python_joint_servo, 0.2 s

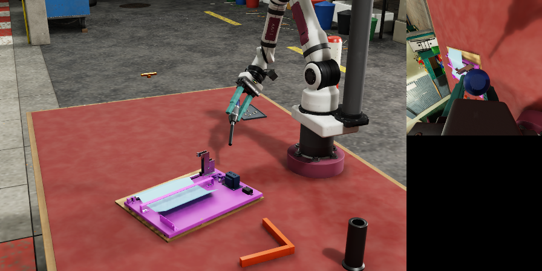R joints 82 27 135 33 73 -68, 198 -169 898, 65 45 -61, -69 2 -72, 29. Camera 795 1218 1456, -31 -87 -38, -94 34 -2
arm.servo_j([1.426, 0.473, 2.348, 0.574, 1.282, -1.180])
arm.gripper.move(0.029)

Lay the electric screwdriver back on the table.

arm.servo_j([1.516, 0.537, 2.346, 0.637, 1.270, -1.043])
arm.gripper.move(0.000)
